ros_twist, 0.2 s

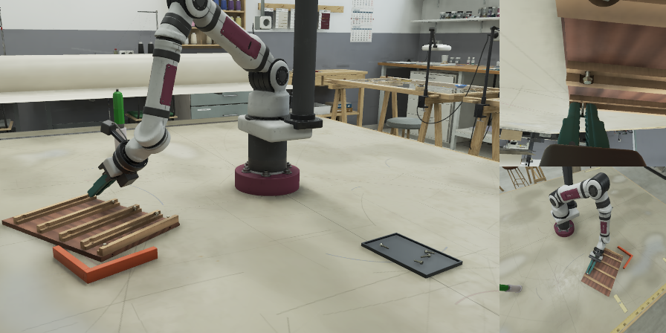R 431 -34 37, 39 -68 -62, 86 50 0, 6. Camera 574 1058 379, -43 -87 -26, -90 44 0

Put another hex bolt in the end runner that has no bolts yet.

twist: {linear: {x: 0.011, y: -0.020, z: -0.005}, angular: {x: 0.00, y: 0.00, z: 0.00}}
gripper: {position: 0.000}
